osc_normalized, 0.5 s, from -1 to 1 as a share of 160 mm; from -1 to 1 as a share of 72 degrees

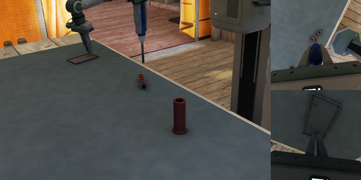R 643 -509 38, -23 -9 -97, 37 -93 0, 8. L 606 10 245, 0 0 -100, -86 -50 0, 33. Base. Camera 1254 1118 573, -43 -80 -42, -86 50 -6

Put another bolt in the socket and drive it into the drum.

[-0.001, 0.003, -0.115, 0.000, 0.000, 0.000, 0.86, 0.000, 0.000, 0.000, 0.000, 0.000, 0.000, 0.64, 0.000, 0.000, 0.000]
